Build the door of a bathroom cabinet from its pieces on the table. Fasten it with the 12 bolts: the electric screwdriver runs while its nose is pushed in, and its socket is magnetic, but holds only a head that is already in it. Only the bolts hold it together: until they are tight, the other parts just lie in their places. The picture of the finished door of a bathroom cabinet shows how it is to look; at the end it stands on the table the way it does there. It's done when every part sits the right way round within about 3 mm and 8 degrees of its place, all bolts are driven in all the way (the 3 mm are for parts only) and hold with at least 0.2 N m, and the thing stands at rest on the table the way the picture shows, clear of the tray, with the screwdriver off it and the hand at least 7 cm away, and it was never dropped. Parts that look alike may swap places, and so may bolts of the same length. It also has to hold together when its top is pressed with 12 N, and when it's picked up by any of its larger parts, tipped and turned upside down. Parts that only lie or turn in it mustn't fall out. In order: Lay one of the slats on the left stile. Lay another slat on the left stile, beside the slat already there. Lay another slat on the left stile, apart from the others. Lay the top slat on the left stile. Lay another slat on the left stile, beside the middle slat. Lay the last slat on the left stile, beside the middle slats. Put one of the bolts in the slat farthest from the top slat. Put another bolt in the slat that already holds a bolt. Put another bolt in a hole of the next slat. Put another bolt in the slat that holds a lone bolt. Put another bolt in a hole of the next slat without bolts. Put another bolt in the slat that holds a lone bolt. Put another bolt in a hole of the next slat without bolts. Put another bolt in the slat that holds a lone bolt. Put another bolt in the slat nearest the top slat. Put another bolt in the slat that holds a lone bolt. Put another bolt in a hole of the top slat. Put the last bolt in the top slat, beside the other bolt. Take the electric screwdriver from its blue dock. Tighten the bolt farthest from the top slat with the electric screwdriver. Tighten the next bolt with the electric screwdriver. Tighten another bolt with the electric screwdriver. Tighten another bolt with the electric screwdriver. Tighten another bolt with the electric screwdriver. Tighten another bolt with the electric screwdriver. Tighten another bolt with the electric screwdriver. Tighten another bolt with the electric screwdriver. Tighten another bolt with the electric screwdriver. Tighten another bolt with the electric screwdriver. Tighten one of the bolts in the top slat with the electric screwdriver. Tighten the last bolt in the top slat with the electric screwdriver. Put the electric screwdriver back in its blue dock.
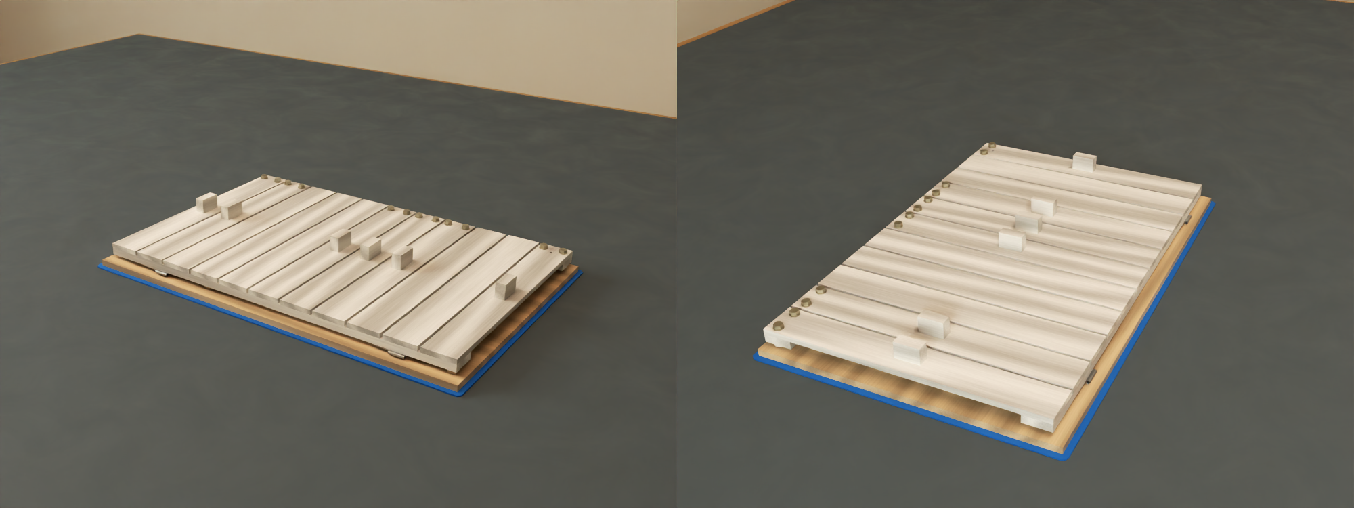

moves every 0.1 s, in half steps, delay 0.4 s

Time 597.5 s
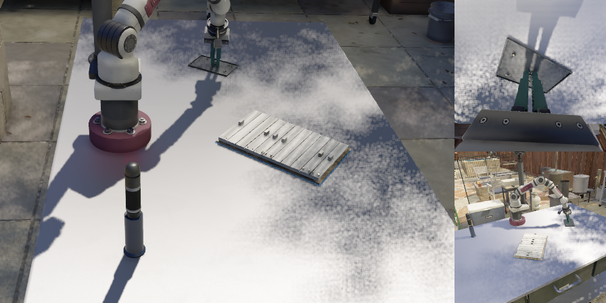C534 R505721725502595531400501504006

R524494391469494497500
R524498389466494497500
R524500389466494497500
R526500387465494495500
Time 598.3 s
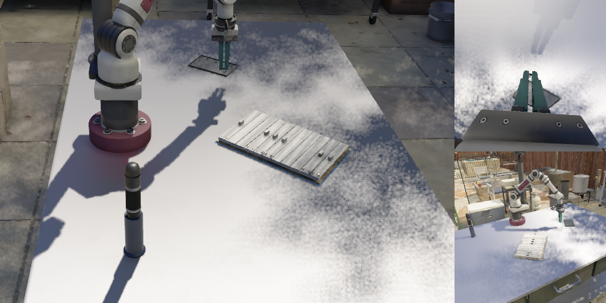C534 R513713689505600502400505495006

R526494387462496495500
R526492387461498496500
R525492386459498498500
R525492386461498496500
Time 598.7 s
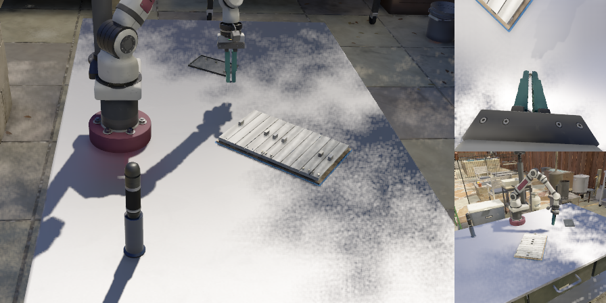C534 R519712666508597478401506491006

R523492387461498496500
R522492388459498498500
R522490388459500498500
R523488387461500496500
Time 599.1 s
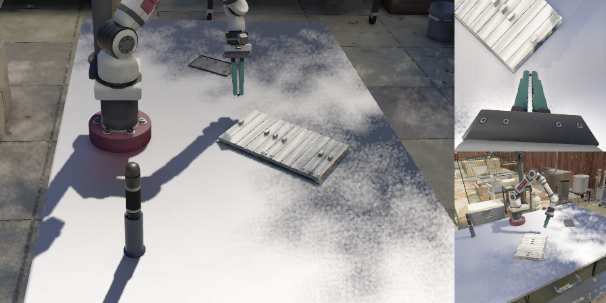C534 R524710642510588453401505487006

R523490387462500498500
R523492390462502498500
R522496396465502498500
R520502402467502498500
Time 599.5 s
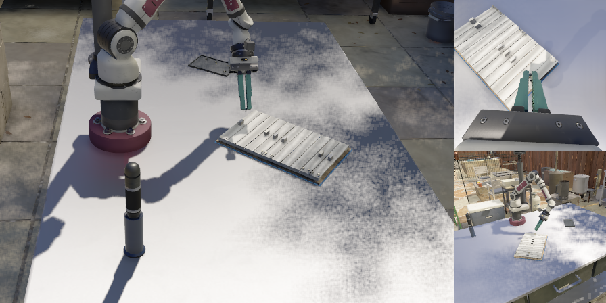C534 R530708615512570429401502486006

R515520430477500498500
R509540461486498499500
R504544483
R502536496499500498500
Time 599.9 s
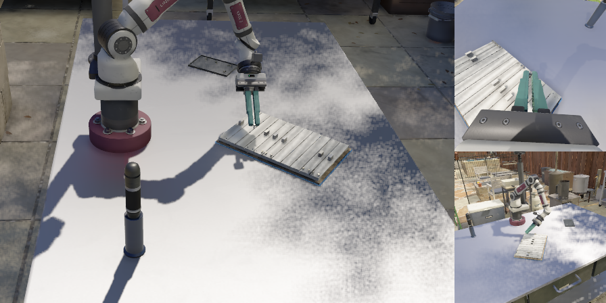C534 R534708596510553416401500488006

R503522500
hold
R500500500
hold
